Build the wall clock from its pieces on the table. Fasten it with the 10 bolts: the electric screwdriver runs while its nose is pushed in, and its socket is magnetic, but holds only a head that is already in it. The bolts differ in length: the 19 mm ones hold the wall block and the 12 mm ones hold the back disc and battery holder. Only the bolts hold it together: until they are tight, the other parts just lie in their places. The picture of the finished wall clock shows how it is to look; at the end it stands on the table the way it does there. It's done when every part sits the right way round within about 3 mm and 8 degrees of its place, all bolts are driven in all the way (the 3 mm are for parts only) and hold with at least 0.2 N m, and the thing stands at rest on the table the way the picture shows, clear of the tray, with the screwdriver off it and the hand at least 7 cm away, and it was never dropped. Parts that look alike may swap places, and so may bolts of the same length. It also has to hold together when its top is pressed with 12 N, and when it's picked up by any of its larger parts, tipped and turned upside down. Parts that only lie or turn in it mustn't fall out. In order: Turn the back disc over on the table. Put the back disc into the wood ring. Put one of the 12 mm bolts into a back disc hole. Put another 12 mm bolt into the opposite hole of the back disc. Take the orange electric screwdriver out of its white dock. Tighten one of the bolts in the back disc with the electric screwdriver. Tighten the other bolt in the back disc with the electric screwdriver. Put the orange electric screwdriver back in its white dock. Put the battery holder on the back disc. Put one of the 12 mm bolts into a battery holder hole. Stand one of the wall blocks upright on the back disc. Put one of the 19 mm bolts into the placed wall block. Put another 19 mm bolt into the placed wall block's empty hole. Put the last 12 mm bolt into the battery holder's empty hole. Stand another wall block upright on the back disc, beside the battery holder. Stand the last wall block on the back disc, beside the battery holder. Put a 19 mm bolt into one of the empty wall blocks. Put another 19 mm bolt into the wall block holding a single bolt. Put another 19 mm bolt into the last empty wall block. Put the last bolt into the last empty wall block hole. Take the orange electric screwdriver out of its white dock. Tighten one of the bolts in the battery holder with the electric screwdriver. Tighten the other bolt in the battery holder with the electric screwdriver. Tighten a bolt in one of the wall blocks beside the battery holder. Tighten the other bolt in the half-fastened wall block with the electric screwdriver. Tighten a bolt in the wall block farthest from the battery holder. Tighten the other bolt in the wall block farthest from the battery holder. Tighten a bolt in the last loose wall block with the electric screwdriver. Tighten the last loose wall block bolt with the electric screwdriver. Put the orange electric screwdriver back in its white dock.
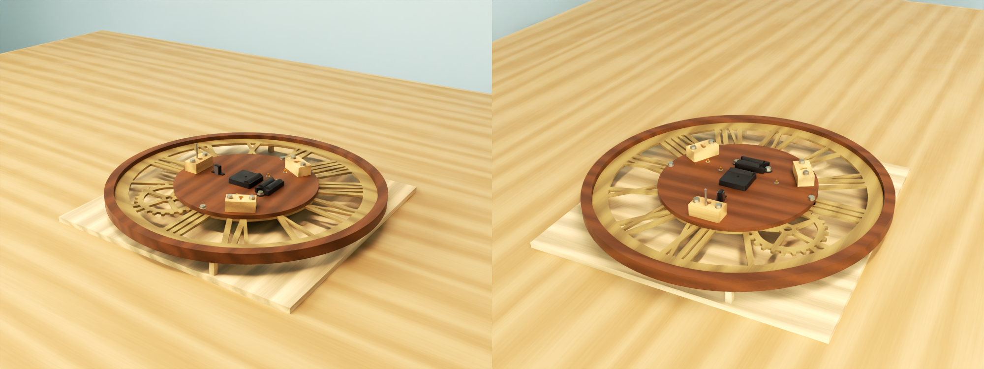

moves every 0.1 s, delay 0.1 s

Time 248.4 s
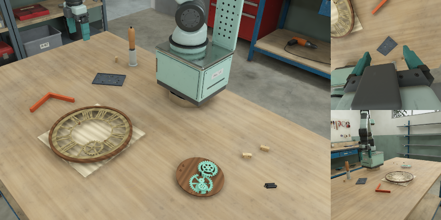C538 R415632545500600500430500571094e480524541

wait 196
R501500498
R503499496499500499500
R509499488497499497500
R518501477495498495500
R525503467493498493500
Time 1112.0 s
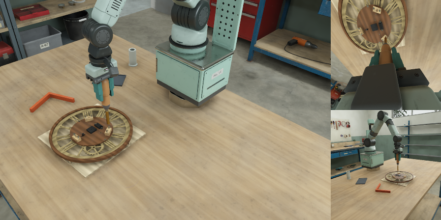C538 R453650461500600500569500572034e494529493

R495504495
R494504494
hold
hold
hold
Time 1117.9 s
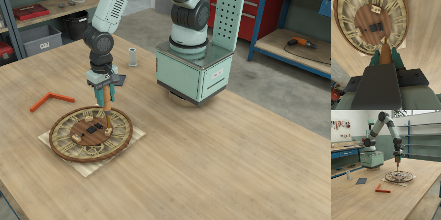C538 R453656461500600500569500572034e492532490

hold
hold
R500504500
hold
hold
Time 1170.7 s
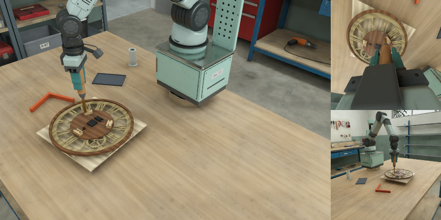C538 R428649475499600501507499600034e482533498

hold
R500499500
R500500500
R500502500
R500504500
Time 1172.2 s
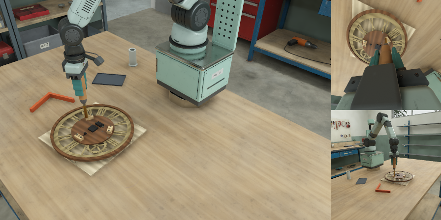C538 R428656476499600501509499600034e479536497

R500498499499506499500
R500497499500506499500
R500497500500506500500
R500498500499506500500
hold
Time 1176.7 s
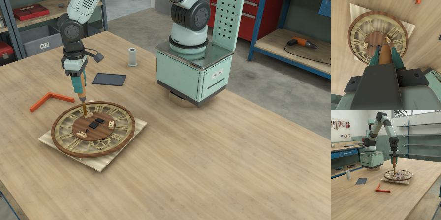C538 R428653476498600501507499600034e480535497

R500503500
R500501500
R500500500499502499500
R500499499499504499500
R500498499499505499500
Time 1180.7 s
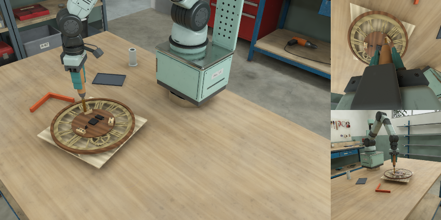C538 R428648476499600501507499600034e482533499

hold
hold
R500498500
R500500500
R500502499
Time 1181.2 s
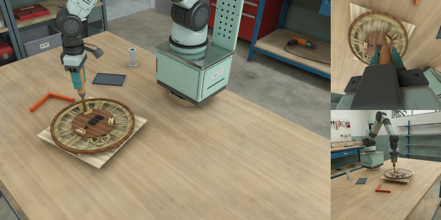C538 R428649476499600501507499600034e482533499

R500504499
R500506499
R501507500
R501506500
R501505500
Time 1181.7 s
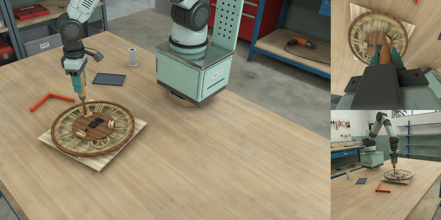C538 R428652476498600501507499600034e481535497

R501504499
R501503499
R500501499
R500500500499502499500
R500499500499504499500
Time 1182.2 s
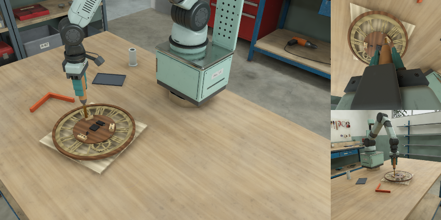C538 R428656476499600501507499600034e479536496

R500498500499506499500
R500497500499506500500
R500497499499506500500
R500497499499506499500
R500497499499506499500
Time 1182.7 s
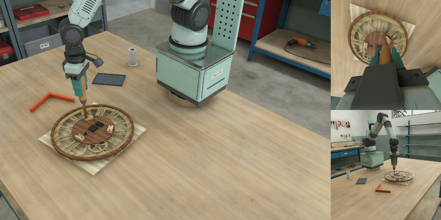C538 R428656476499600501517499598034e479536496

R500497500499505500500
R500497500499501500500
R500497500499498499500
R500497500499496499500
R500497500499494499500
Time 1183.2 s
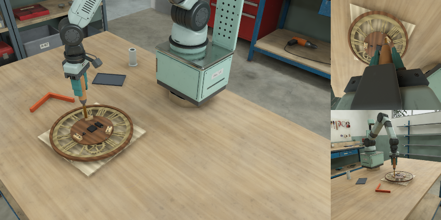C538 R428656476499600501522499597034e480537495

R500497500499493500500
R500497500499494500500
R500497500499494499500
R500497499499494499500
R500496499
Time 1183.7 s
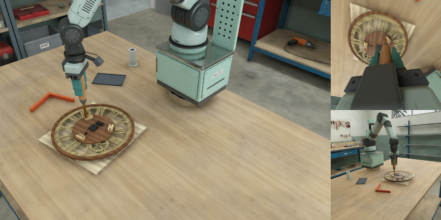C538 R428656476499600501511499599034e479536496

R501494499499498499500
R501492500
R501489500
R500486500
R500485499
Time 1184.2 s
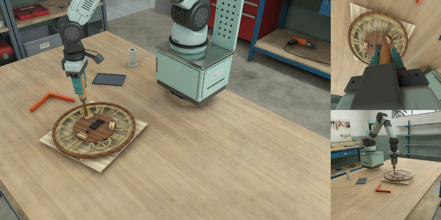C538 R428653476499600501507499600034e480535497

R500487499
R500490499
hold
hold
hold
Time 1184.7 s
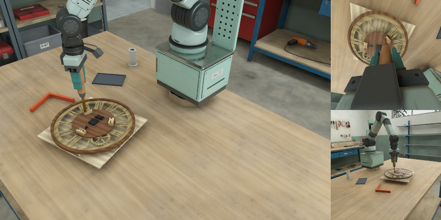C538 R428648475499600501507499600034e482533499

hold
hold
hold
hold
hold
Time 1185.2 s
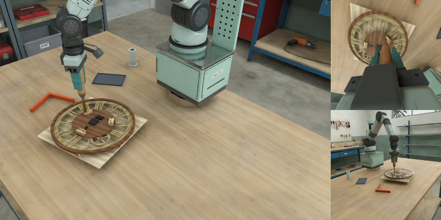C538 R428649475499600501507499600034e482533499

hold
hold
hold
hold
hold
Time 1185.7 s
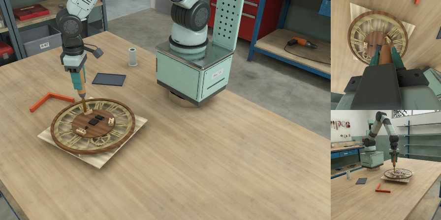C538 R428649475499600501507499600034e482533499

hold
hold
hold
R500498500
R500500500
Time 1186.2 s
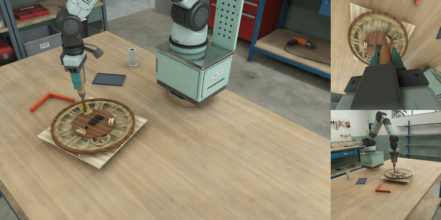C538 R428649475499600501507499600034e482533499

R500503500
R501505499
R500506499
R499506499
R500506500
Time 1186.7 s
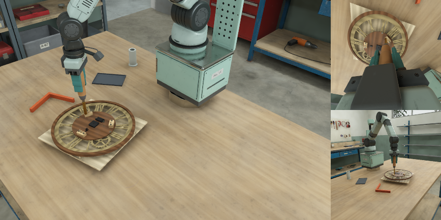C538 R428652475499600501507499600034e481534498

R501505500
R501504500
R500502500
R500501500499501499500
R500499500499503499500
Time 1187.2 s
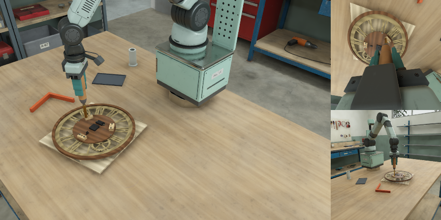C538 R428656476499600501507499600034e479536497

R500498500499505500500
R501498500499506500500
R501497500499506499500
R500497500499506499500
R499497500499506499500
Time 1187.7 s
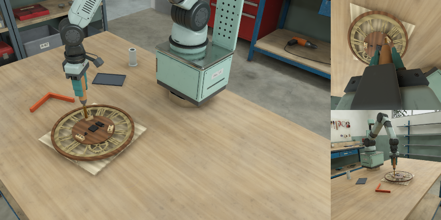C538 R428656476499600501516499599034e479536496

R500498499499506500500
R500497499500504500500
R500497500500500499500
R500497500499497499500
R500497500499495499500
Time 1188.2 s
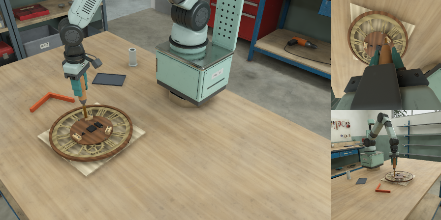C538 R428656476499600502523499597034e480537495

R500497500499494499500
R500497500499494499500
R501497499499494500500
R501497500499494500500
R500496500499495499500
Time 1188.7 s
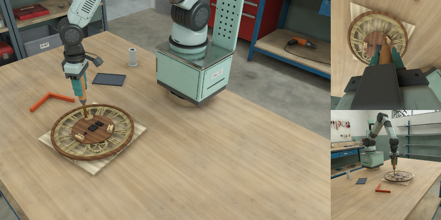C538 R428656476498600501513499599034e479536496

R500495499499497499500
R500493499
R500491499
R500488500
R500486500
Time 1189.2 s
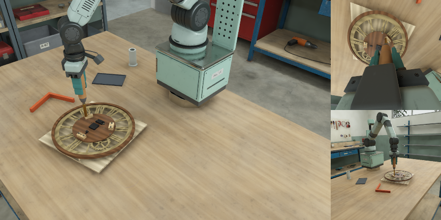C538 R428654476499600501507499600034e480535497

R500486500
R500488499
R500491499
hold
hold
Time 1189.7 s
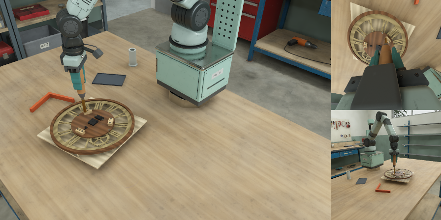C538 R428649476499600501508499600034e482533498

hold
hold
hold
hold
hold
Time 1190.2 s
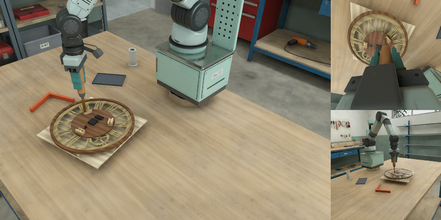C538 R428648476499600501508499600034e482533498

hold
hold
hold
hold
hold
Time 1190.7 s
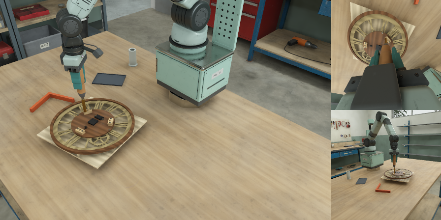C538 R428648476499600501508499600034e482533498

hold
hold
hold
hold
hold
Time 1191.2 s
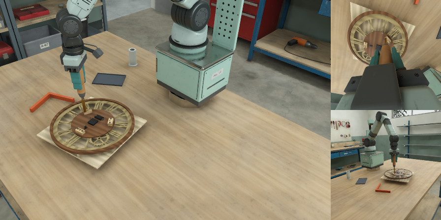C538 R428649476499600501508499600034e482533498

hold
hold
hold
hold
hold
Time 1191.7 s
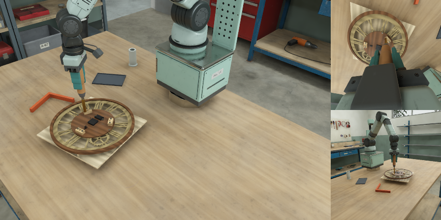C538 R428649476499600501508499600034e482533498

hold
hold
hold
hold
hold
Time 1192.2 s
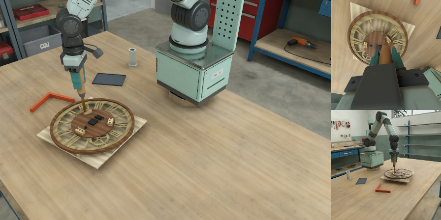C538 R428649476498600501508499600034e482533498

hold
hold
hold
hold
hold
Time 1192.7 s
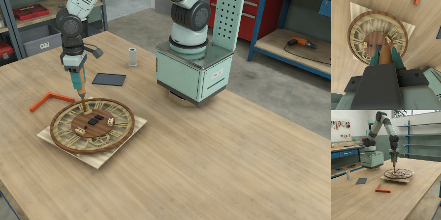C538 R428649476499600501508499600034e482533498

hold
hold
hold
hold
hold
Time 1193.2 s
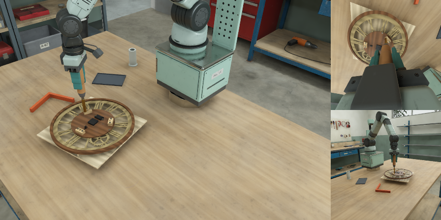C538 R428649476499600501508499600034e482533498

hold
hold
hold
hold
hold
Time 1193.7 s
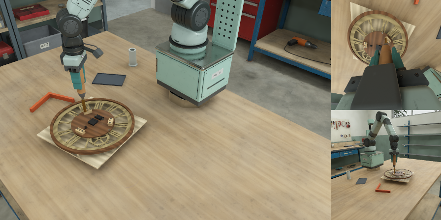C538 R428649476499600501508499600034e482533498

hold
hold
hold
hold
hold
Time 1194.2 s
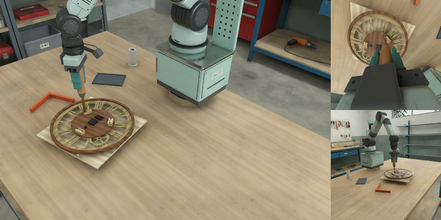C538 R428649476499600501508499600034e482533498

hold
hold
hold
hold
hold
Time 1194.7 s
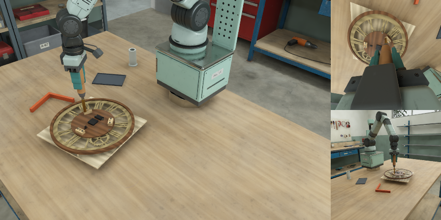C538 R428649476499600501508499600034e482533498

hold
hold
hold
hold
hold
